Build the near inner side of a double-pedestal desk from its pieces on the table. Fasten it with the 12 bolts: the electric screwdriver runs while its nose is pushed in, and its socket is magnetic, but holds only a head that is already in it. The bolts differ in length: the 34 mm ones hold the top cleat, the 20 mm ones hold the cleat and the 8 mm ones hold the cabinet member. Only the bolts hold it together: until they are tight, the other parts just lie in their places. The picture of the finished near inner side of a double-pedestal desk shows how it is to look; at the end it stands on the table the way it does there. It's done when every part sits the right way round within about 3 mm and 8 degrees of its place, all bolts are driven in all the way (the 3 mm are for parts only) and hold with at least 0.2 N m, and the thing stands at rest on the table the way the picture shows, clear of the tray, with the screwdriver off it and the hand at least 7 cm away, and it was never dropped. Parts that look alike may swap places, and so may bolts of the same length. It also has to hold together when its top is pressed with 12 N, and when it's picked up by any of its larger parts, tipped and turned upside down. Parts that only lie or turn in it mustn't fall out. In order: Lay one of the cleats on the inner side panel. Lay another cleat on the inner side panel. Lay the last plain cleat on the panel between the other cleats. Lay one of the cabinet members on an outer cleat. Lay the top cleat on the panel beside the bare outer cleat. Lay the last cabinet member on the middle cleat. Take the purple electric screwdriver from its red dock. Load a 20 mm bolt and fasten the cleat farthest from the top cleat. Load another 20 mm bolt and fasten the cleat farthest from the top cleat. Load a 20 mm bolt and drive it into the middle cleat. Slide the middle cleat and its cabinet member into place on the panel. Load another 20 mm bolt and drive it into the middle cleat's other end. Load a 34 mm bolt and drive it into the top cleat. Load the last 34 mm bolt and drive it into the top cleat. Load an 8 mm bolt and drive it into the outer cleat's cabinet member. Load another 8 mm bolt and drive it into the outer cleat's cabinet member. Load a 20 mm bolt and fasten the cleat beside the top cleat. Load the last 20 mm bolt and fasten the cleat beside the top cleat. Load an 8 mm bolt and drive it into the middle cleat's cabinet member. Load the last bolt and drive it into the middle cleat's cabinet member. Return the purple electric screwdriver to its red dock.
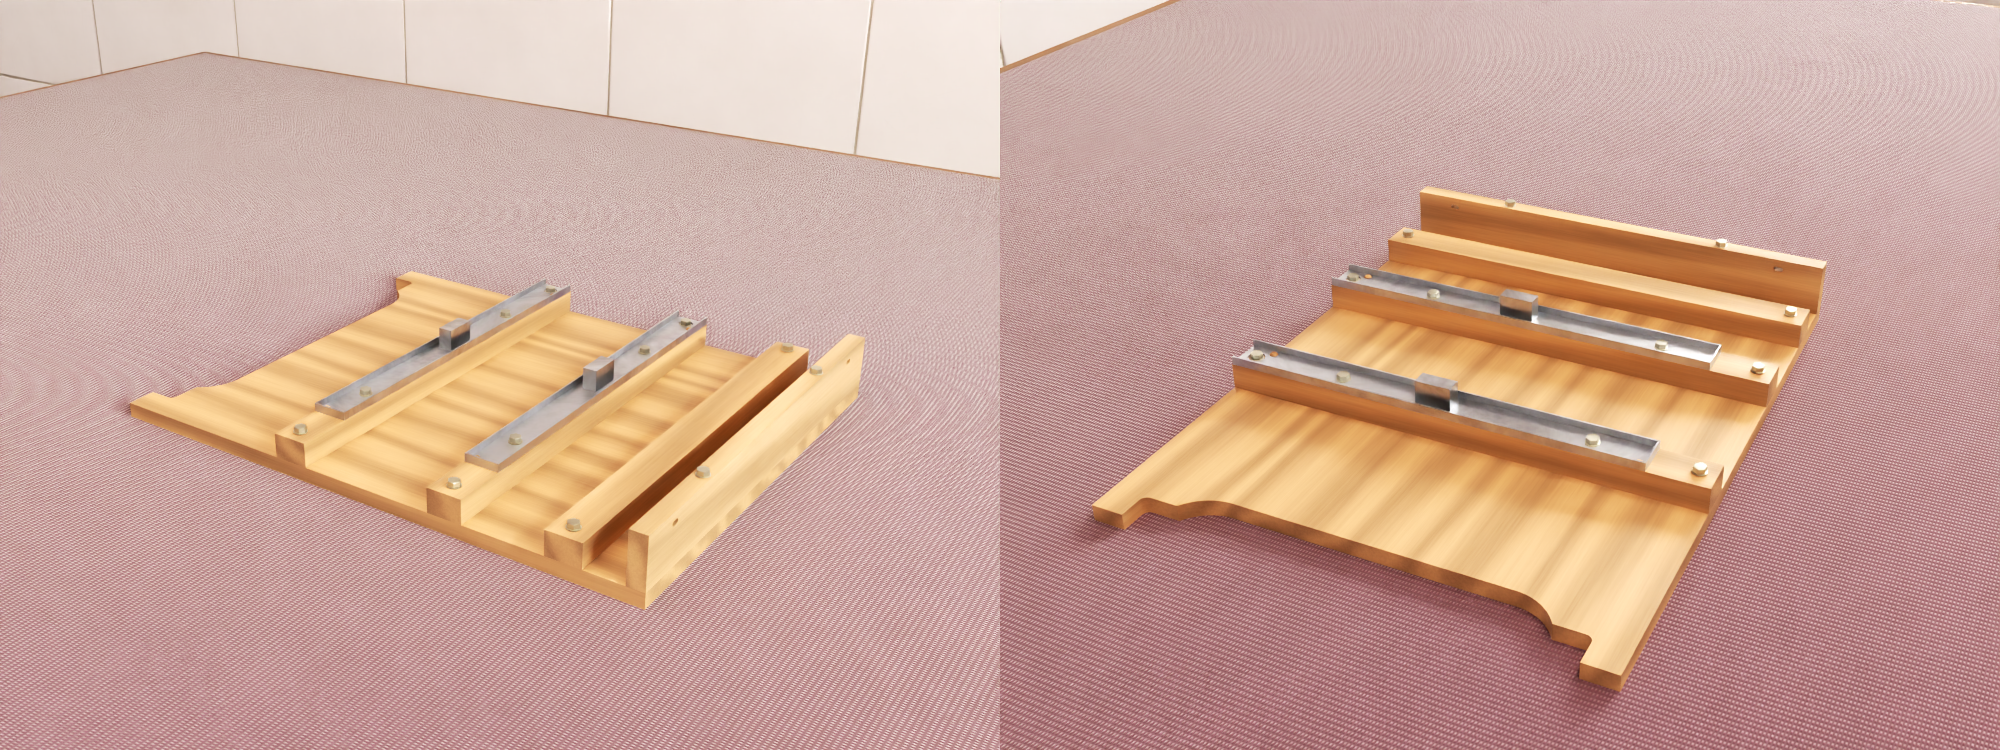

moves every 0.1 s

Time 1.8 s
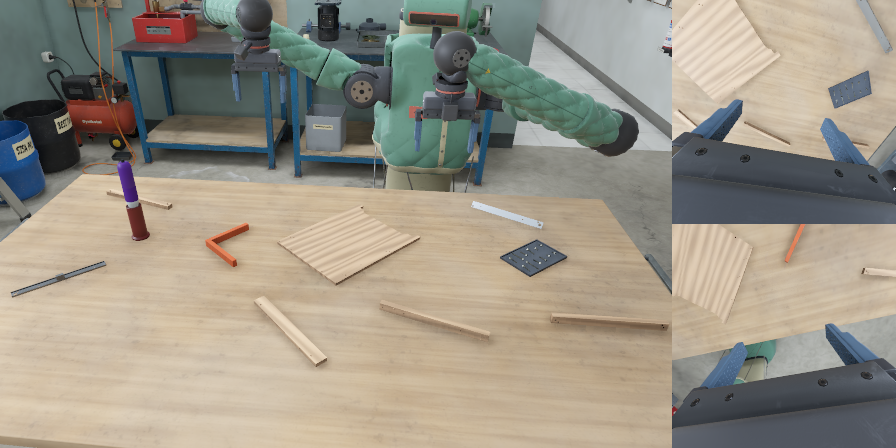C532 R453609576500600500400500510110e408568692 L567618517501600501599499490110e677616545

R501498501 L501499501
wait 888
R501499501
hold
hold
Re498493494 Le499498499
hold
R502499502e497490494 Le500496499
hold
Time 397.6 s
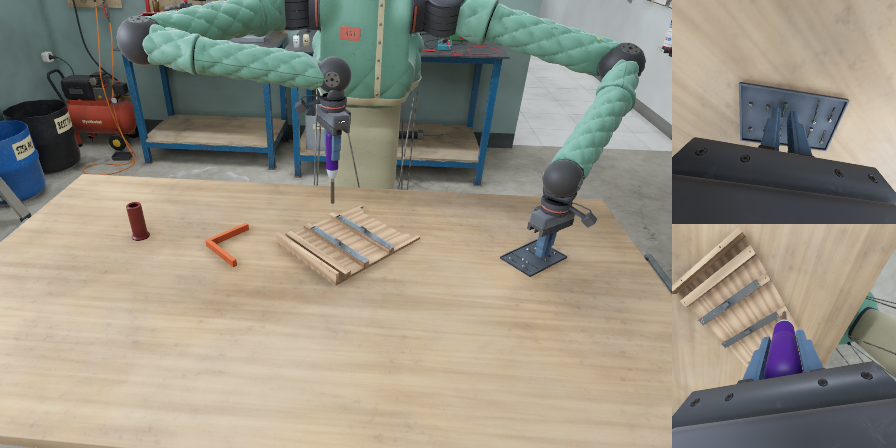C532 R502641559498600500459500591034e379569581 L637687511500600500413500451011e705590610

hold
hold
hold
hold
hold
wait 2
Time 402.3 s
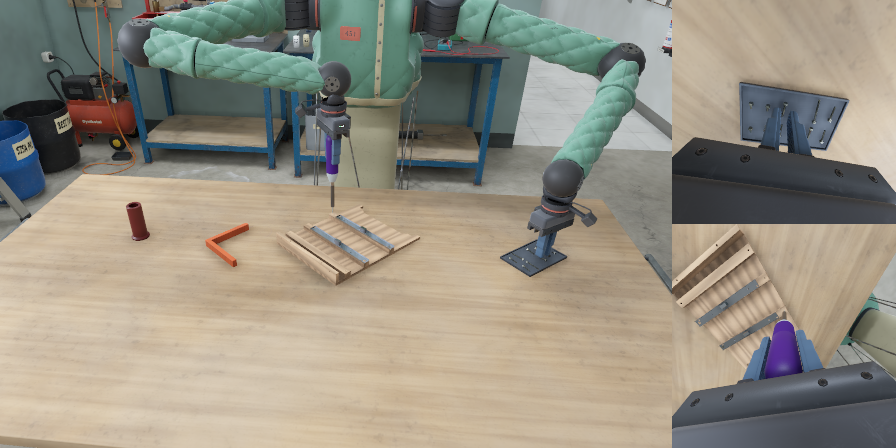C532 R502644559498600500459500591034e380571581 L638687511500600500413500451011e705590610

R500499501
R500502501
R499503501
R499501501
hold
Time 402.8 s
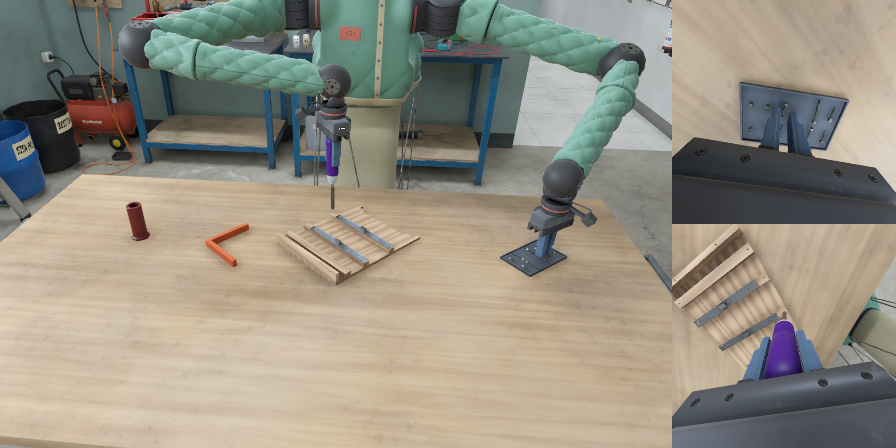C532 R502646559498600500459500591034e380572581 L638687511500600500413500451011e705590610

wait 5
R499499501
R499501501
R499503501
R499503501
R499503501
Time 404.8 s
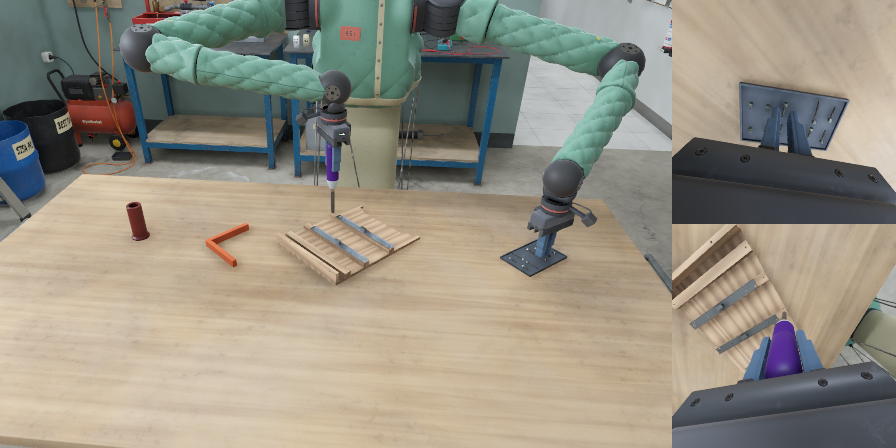C532 R502650559498600500459499591034e380574581 L637687511500600500413500451011e705590610

R499502501e500535505
hold
hold
R499500501
hold
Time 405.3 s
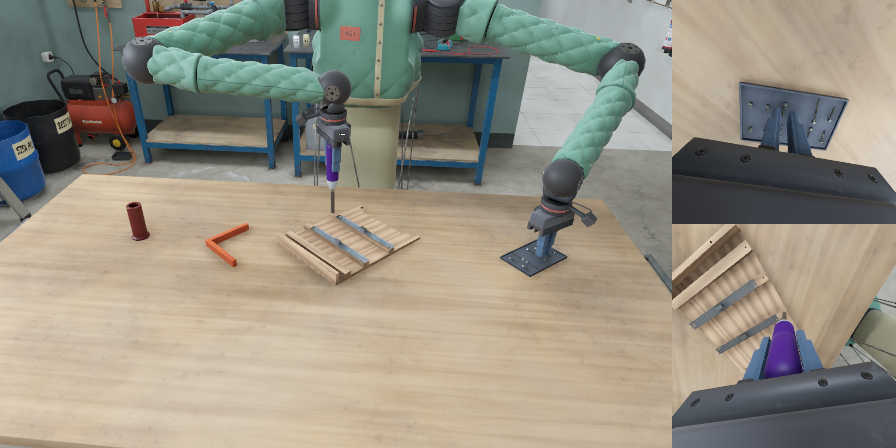C532 R502650559498600500459499591034e380582583 L637687511500600500413500451011e705590610

R499502501
R499502501
R499502501
R499502501
hold
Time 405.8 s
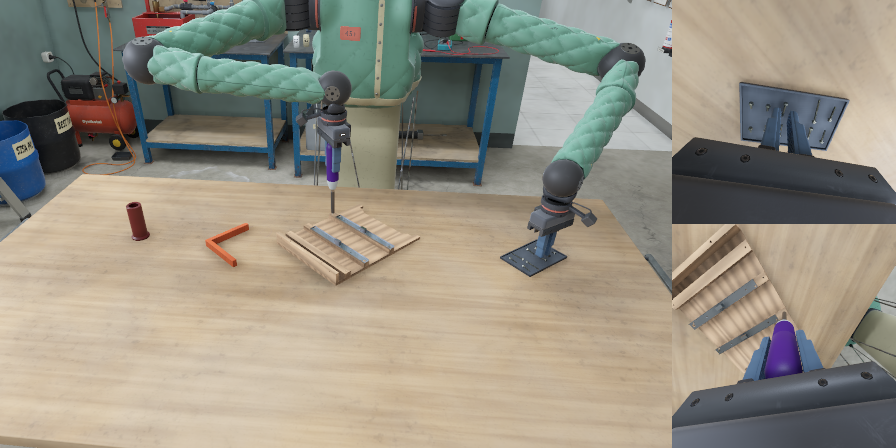C532 R502650559498600500459499591034e380582583 L638687511500600500413500451011e705590610

R499502501
hold
R499503501
hold
hold
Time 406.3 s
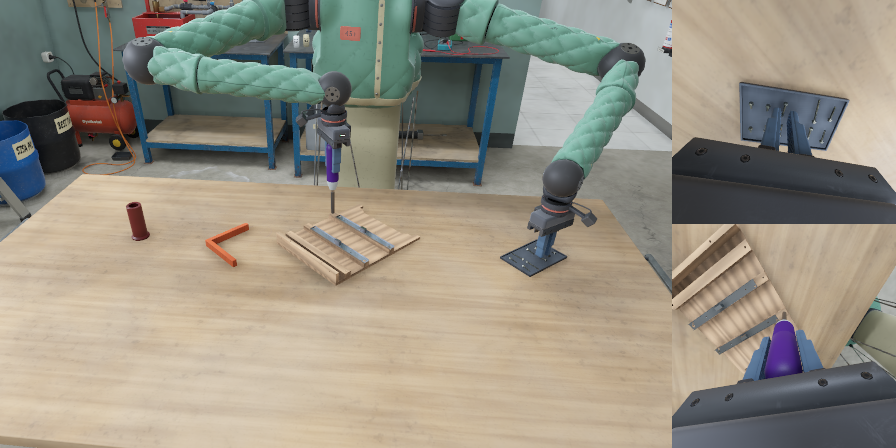C532 R502650559498600500459499591034e380582583 L638687511500600500413500451011e705590610

hold
hold
hold
R499503502
hold
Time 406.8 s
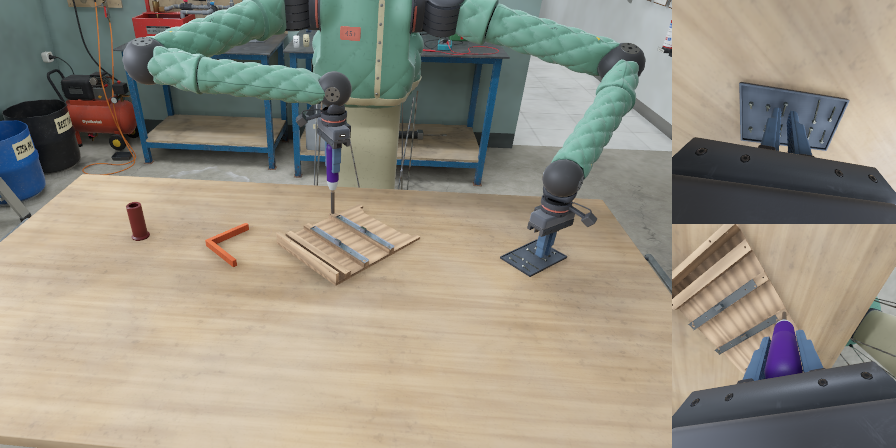C532 R502650559498600500459499591034e380583583 L638687511500600500413500451011e705590610

hold
R499502501
hold
hold
R499503501
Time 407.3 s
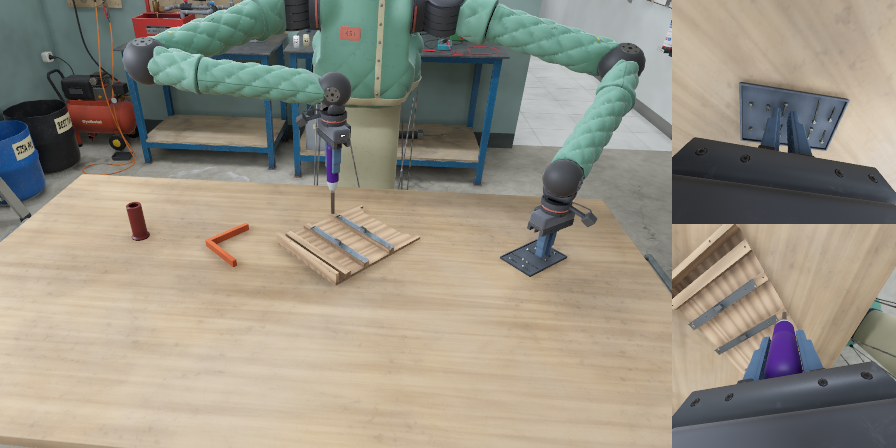C532 R502651559498600500459499591034e380583583 L638687511500600500413500451011e705590610

hold
hold
hold
hold
hold
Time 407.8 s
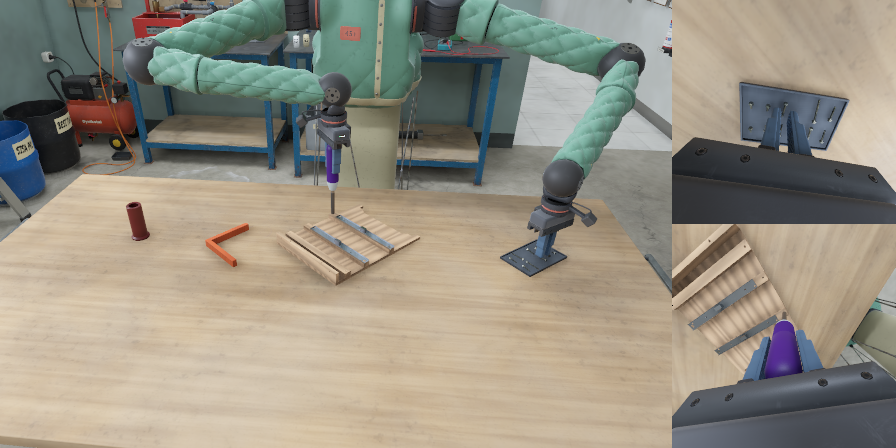C532 R502651559498600500459499591034e380583583 L638687511500600500413500451011e705590610

hold
R499503501
hold
L500500501
L500503501
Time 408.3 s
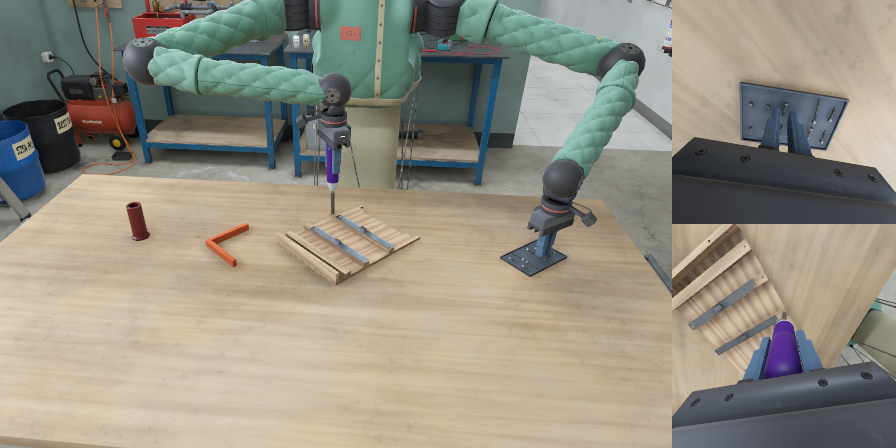C532 R502651559498600500459499591034e380583583 L638687511500600500413500451011e705590610

L499505501
L499504501
L499503501
R499503501
hold
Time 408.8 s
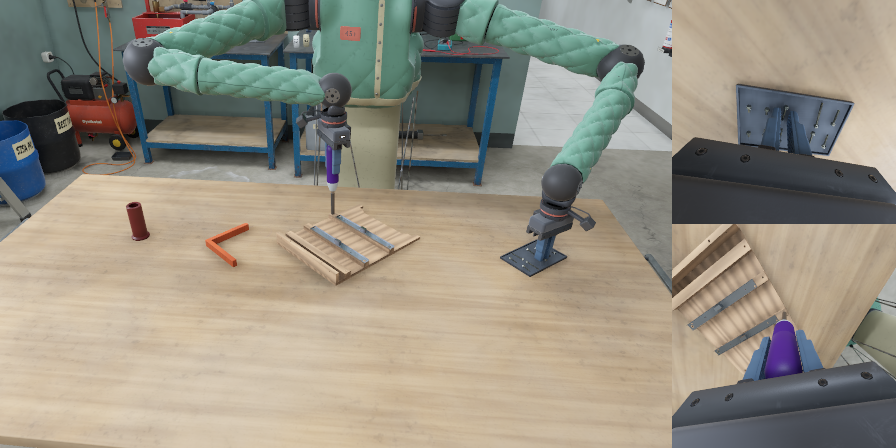C532 R502651559498600500459499591034e380583583 L638690511500600500413500451011e705591610

L500498501500500500496
hold
R499502501
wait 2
R499503501
L500498500
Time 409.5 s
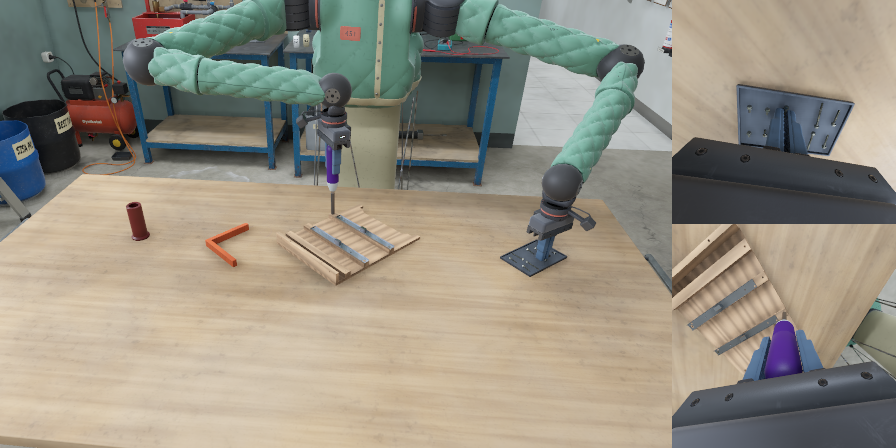C532 R502651559498600500459499591034e380583583 L638690511500600500413500451003e705591610

L500498499
hold
L499499500
L499500501
hold
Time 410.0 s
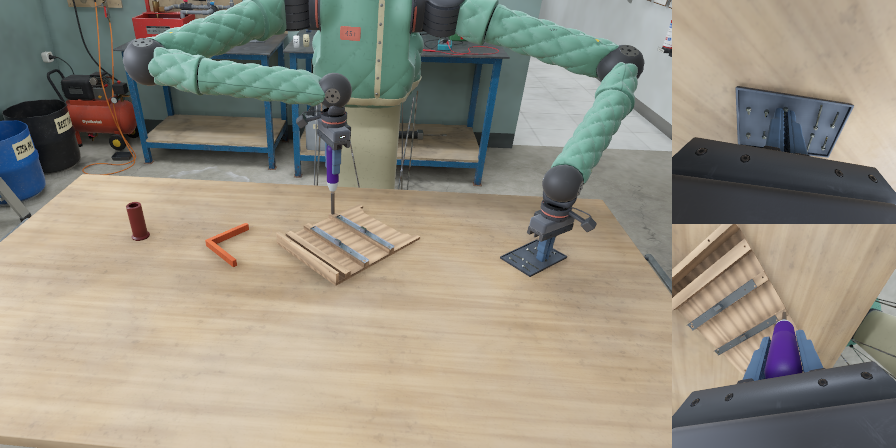C532 R502651559498600500459499591034e380583583 L638690510500600500413500451003e704591609

L499498502500500500495
hold
hold
hold
hold
hold
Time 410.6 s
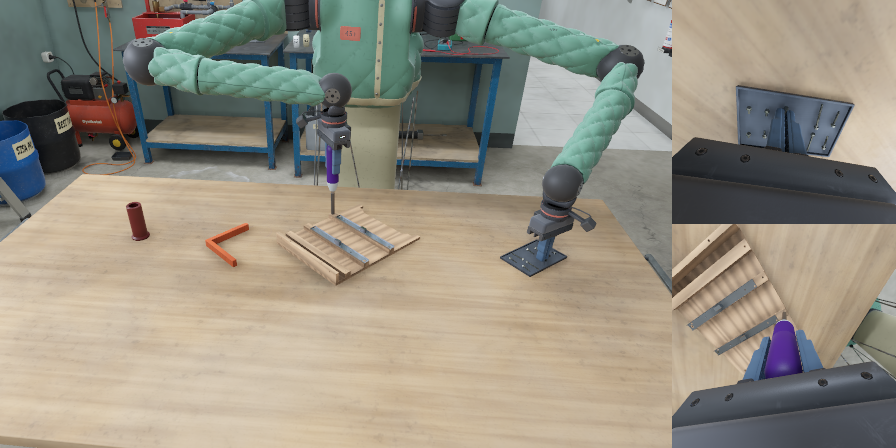C532 R502651559498600500459499591034e380583583 L638690511500600500413500451002e704591610

hold
hold
hold
hold
hold
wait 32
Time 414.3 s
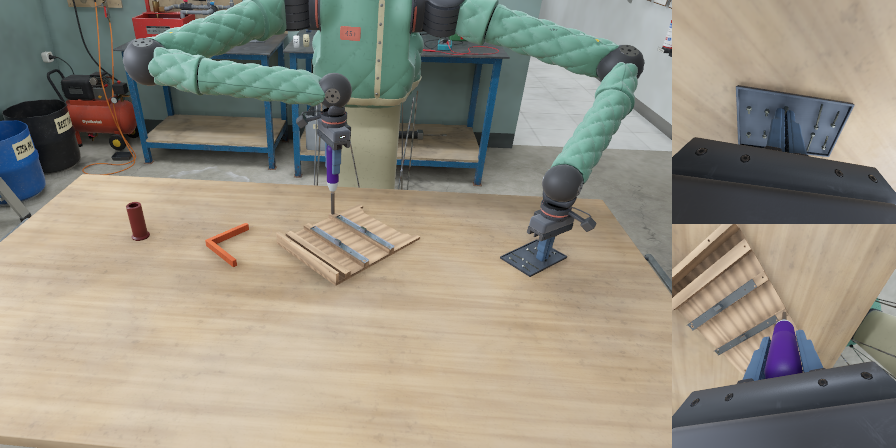C532 R502651559498600500459499591034e380583583 L638690511500600500413500451002e704591610

hold
hold
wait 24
R499502501 L499497501
L499494501
R499500501500500500500 L496487500498502501500
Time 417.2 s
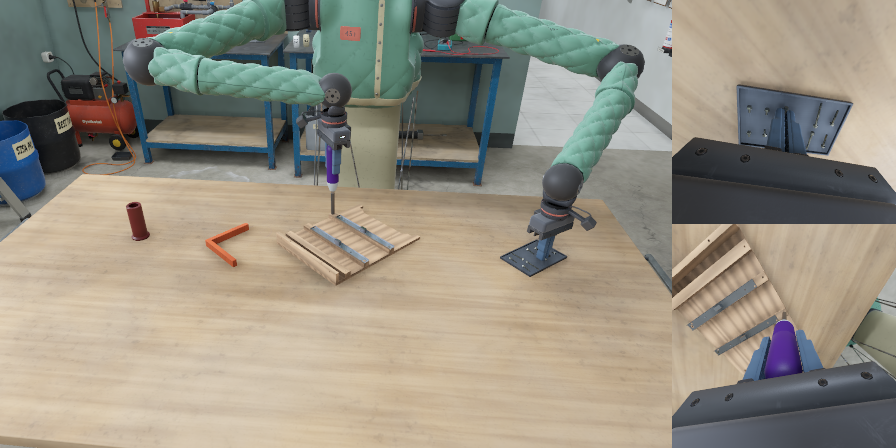C532 R502651559498600500459499591034e380583583 L638689511500600500413500451002e705591610

R500499499 L492479500496506503500
R501498496502500501500 L483471500493512505500
R502498493505500502500 L473466500490517507500
R504498489507500504500 L463466500486522509500
R506499487509500505500 L454472500482526510500
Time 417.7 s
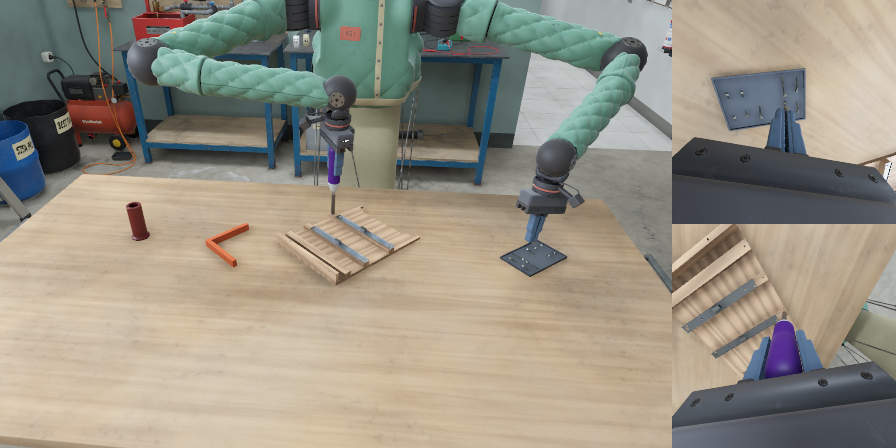C532 R504650556494599510459488590034e384582579 L625675510486598484404483479002e708587614

R508500484511500505500 L446477500479529510500e501499501
R508501484511500505500 L441484501477529508500
R507502484511500505500 L438489501475528507500
R507502484510500505500 L438493502475527506500
R507501485509500505500 L437492501473526504500
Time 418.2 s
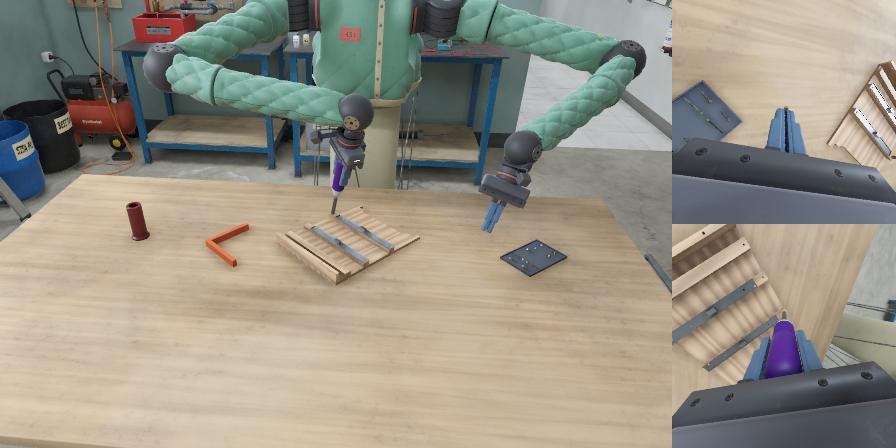C532 R508652547483593532462464585034e397584570 L595668510460582460411475537002e708589615

R506498486508499504500 L436490501471524503500
R505493488507500503500 L440489501472521502500
R506486488504500501500e519489489 L450489502476517501500
R510480485502500499500e519474487 L461490503481513501500
R514474480500501496500e519473487 L474491503486509500500
